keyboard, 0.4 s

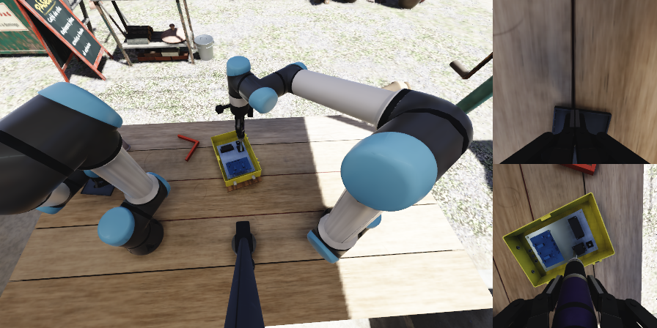R -26 625 545, 0 100 0, 9 0 100, 44. L -648 805 370, 0 100 0, 6 0 -100, 0. Camera 847, 0 87 50, 100 0 0

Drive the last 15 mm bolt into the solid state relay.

R> f3 x9 L> f4
